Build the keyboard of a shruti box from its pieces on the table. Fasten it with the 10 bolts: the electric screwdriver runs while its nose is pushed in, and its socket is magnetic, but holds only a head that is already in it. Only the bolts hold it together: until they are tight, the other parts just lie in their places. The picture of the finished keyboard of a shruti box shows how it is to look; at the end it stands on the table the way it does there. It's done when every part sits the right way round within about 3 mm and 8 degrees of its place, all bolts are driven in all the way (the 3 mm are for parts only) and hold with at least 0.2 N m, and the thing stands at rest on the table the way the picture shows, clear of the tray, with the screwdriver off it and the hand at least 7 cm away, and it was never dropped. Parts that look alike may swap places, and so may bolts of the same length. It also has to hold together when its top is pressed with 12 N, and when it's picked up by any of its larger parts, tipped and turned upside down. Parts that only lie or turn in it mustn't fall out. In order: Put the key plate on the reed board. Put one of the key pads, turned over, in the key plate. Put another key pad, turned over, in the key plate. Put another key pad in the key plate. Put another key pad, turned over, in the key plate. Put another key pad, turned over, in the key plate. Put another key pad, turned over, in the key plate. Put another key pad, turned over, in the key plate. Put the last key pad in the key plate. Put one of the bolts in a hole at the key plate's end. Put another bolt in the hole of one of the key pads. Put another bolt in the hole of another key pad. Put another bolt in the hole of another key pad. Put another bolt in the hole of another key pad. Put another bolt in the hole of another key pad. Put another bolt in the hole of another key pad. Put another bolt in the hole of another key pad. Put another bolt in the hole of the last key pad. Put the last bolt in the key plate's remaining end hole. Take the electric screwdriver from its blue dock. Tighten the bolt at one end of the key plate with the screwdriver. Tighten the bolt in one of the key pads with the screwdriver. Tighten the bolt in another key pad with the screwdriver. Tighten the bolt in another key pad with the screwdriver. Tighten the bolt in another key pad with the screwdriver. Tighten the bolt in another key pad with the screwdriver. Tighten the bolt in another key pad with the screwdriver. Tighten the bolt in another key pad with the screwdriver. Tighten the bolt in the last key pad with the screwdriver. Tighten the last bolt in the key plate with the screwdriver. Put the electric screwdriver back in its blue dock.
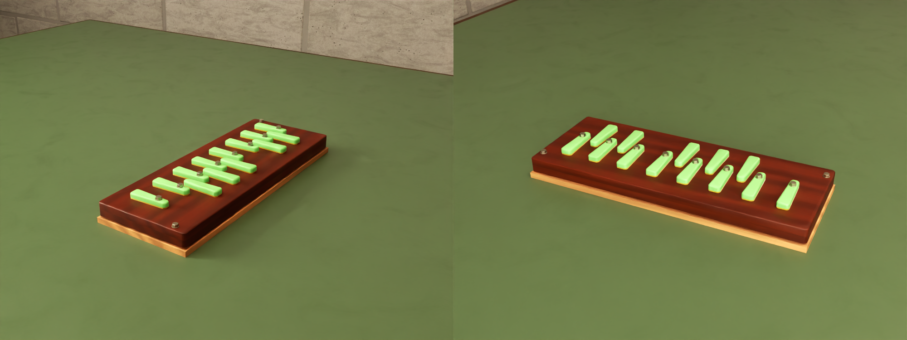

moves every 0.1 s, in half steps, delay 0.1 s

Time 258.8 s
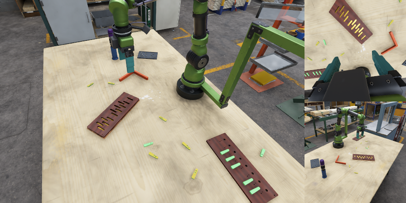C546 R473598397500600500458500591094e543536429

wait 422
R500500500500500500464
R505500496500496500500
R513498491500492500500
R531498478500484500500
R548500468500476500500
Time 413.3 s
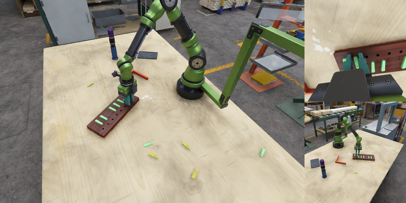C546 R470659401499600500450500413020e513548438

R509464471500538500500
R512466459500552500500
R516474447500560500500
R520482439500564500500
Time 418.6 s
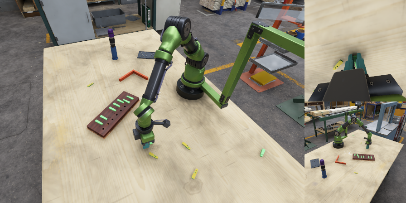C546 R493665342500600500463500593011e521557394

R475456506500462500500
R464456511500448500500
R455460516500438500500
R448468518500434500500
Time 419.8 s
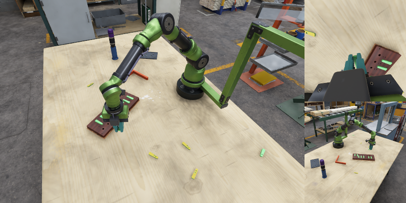C546 R462650352500600500401500486011e505561408

R445510520500430500500
R448514520500432500500
R450518519498432501500
R456520517498436501500
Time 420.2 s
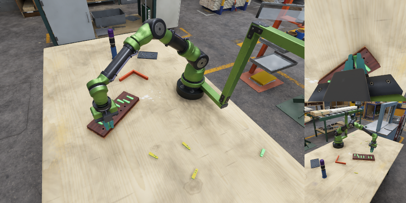C546 R452652356500600500417500444011e500566410

R467522512500446500500
R477520509501460502500
R486516505500474500500
R494510502500486500500
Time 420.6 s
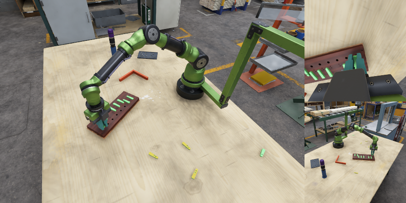C546 R444656359500600500445500417011e495572411

hold
R500500500
hold
hold
hold
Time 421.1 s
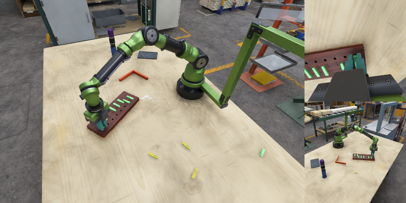C546 R443657359500600500450500413011e494573411

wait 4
R500504500
R500508500
R502510499
R502510499
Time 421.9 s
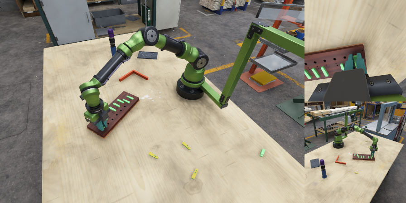C546 R443658359500600500450500413011e494573411

R500510500
R500508500
R500506500
hold
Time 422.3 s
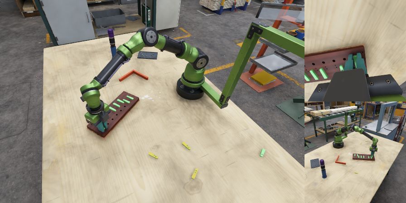C546 R443660359500600500450500413011e494574411

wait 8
R500502500500500500514
R500502500500500500509
hold
hold
hold
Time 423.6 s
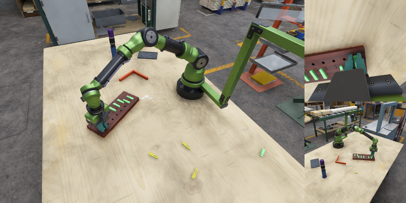C546 R443660359500600500450500413015e494574411

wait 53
R500498500
R500496500
R502490499
R503484498
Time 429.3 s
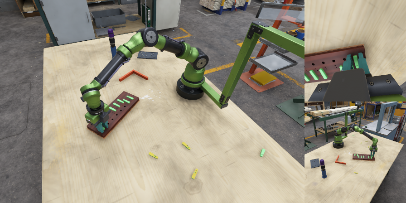C546 R443660359500600500450500413020e494574411

R513476493500500500508
R525468484
R544466473
R563470464
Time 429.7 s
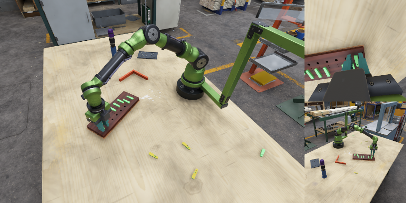C546 R446655358500600500450500413020e496571411

R577478459
R583488455
R589498453
R592504453
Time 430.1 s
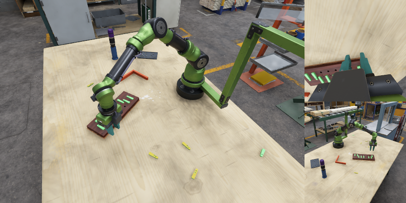C546 R461650349500600500450500413028e503564408

R590508454500502500500
R586514455
R582520460
R577526464
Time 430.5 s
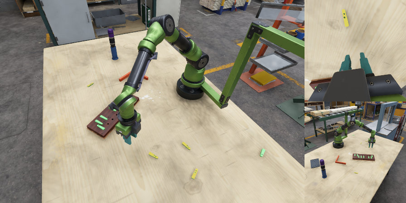C546 R480652340500600500449500414028e509560403

R567528469
R552528477
R535524487
R520518493
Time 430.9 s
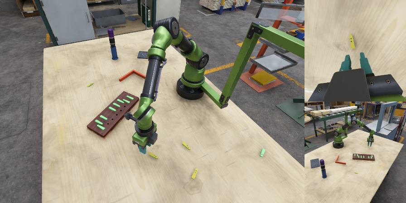C546 R496659333500600500449500414028e513561397

R509510496
hold
hold
hold
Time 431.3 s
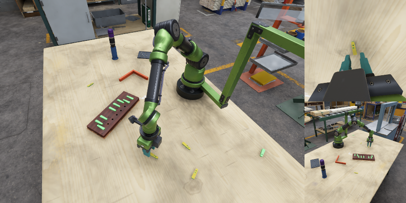C546 R497660332500600500449500414028e513562396

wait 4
R500502500
R500506500
R500510500
R500514500
R500518500
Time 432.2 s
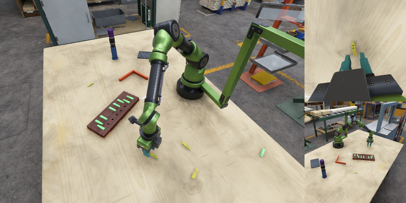C546 R497661332500600500449500414028e513562396

R500520500
R500516500499502498500
R500510500
R500504500500500500481
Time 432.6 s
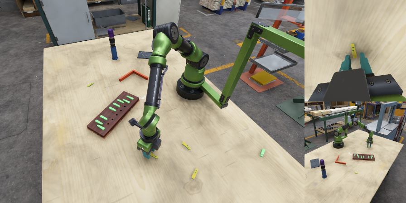C546 R497665332500600500449500414028e512564395

hold
hold
hold
hold
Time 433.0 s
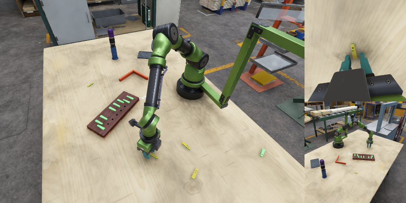C546 R497666332500600500449500414016e511564395

hold
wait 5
Re514492492
hold
R500500500
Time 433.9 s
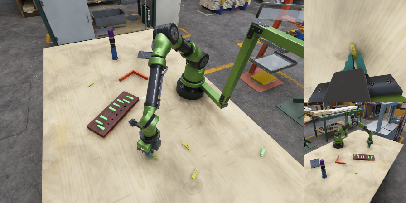C546 R497666332500600500449500414011e513563394

hold
R498496501
R498488504502500503500
R495472506503500508500
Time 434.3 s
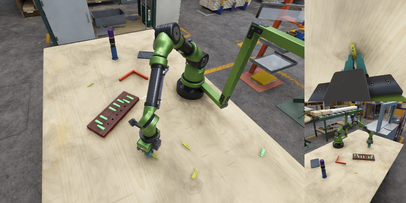C546 R497665332499600500449500414011e514563394

R487458512509500516500
R475446523517500527500
R460444537523500538500
R448452550528500546500
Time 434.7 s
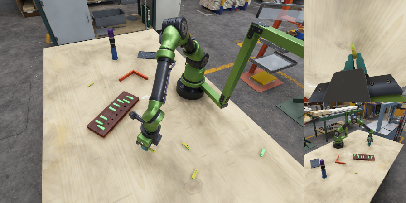C546 R493656336485598509449500414011e519558394

R437464560532500551500
R432476566533500555500
R429486569534500557500
R432496569534500557500
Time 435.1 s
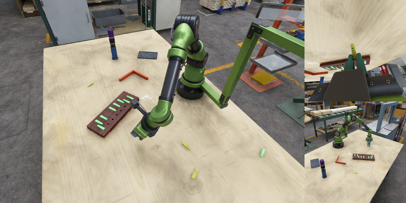C546 R480649349450582529449500414011e529555391

R436504569533500555500
R441514565531498554500
R449520556530498548500
R462524543524500540500
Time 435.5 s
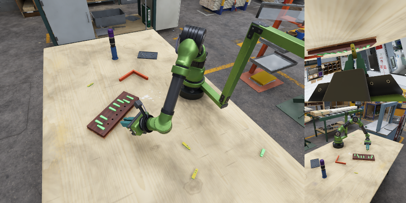C546 R467650363424548544450500414012e533561382

R475522530517500530500
R487516517511500519500
R495510506507500510500
R497504502
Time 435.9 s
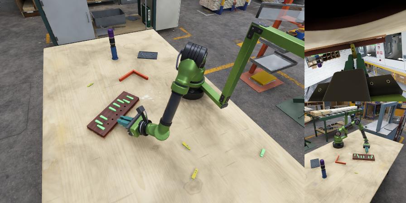C546 R462654368417527549449500414012e534572373

hold
hold
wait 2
R502504499
R500506500
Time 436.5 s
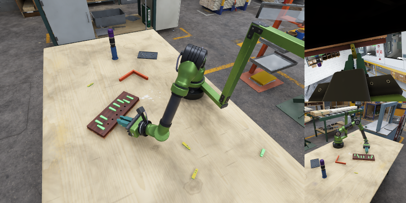C546 R462654369417526549449500414012e535573372

R502510499
R503510500
R506508498499500498500
R511506495496500495500
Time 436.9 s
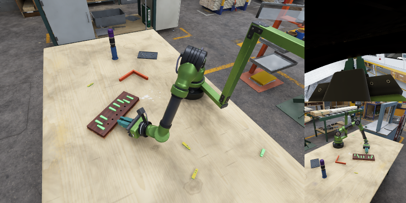C546 R462656369417526549449500414012e534574371

R514506492491500484500e487476519
R514506492486500473500
R513506493481500467500
R513506493479500464500
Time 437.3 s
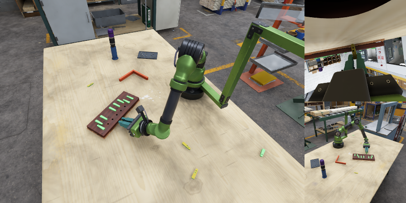C546 R464656367421540546449499414012e532569375

R513506493479500461500
R514506495480500462500
R514506495479500464500
R513506493479500464500
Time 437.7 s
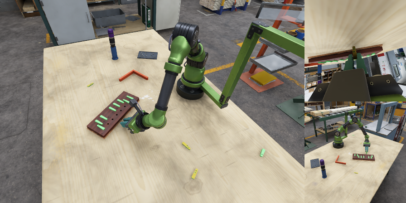C546 R467657366435566538449500414012e528560386

R513508493479500464500
R511510492479500464500
R511512492479500464500
R511512495479500464500
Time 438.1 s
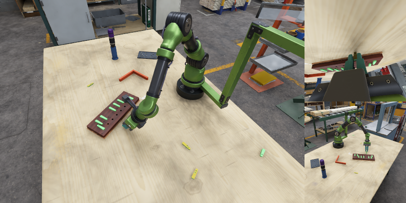C546 R470659364455586526449500414012e522555396

R511514495480500465500
R509516496480500465500
R509518496480500465500
R508518497480500465500
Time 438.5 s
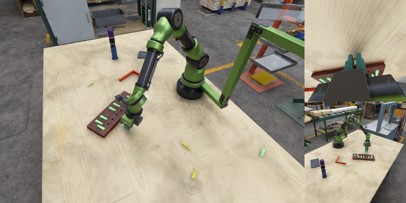C546 R473662362482598510449500414012e513555407

R505518496482500468500
R503518498485500476500
R503514498491500487500
R503510500496500495509
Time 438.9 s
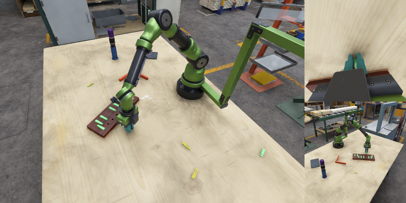C546 R473665362499600500449499414012e506558412

hold
R500504500
hold
hold
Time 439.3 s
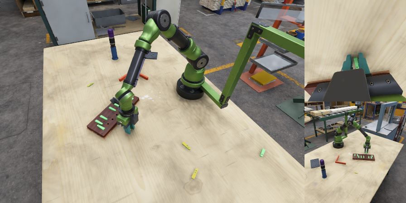C546 R474666362500600499449499414021e505559413

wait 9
R500500500502504499500
R500500500502506499488
hold
hold
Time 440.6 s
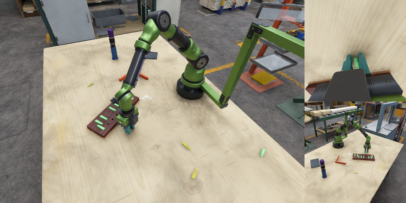C546 R474666362500600500447500415021e505559412

hold
hold
hold
hold
R500500500500500500497
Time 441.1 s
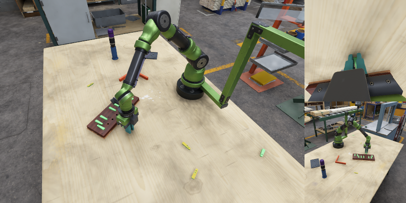C546 R474666362500600500447500415011e505559412

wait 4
R500498500
R500496500
R496488501
R487476502
R472466506
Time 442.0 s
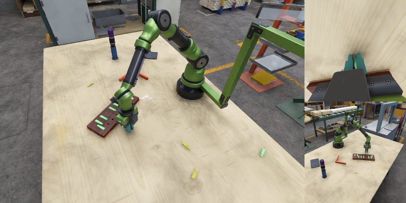C546 R472663362500600500447500415011e506558413

R454460508500498500500
R438462510
R427474511502498499500
R425488512502496499500
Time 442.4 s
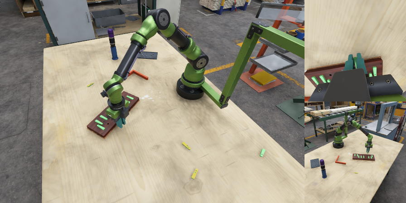C546 R460656364500600500448501414011e503560415

R437502511
R451508511
R470508507
R484506502
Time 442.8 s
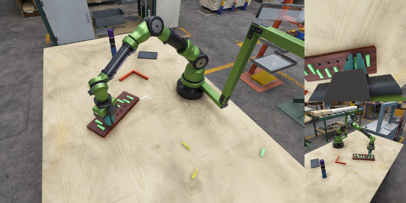C546 R449657366501600501449501414011e498566415

hold
hold
R500500500
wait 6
R500504500500498500500
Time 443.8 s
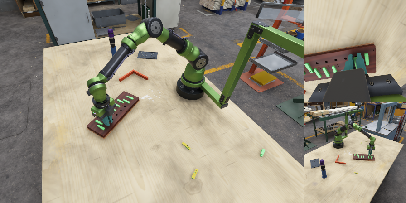C546 R449657366501600501449501414011e498566415

R500508500
R500510500
R500510500
R500510500
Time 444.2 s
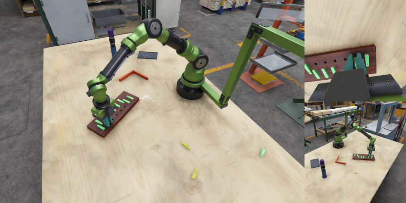C546 R449659366501600501450501413011e498567415

R500508500
R500506500
hold
hold
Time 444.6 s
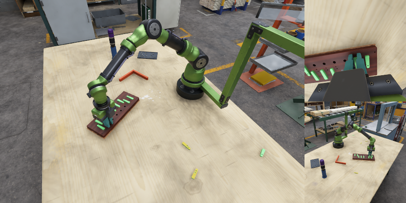C546 R449660366501600501450501413011e497568415

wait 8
R500502500500500500509
hold
hold
hold
hold
hold
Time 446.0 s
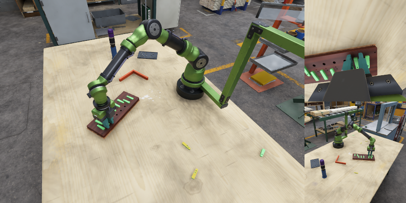C546 R449661366501600501450501413020e497568414

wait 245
R500498500
R500496500
R500492500
R498486501
R493476507500500500538
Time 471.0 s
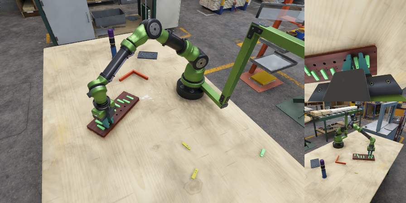C546 R449660366501600501450501413020e497567415

R485466521501500502500
R474462536501502504500
R464462556502504506500
R454466573505504506500
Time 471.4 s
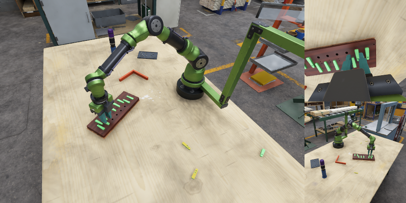C546 R446653370499600501450500414030e499564417

R447474580505504506500
R445482584505504506500
R445490587505504506500
R445494587505504506500
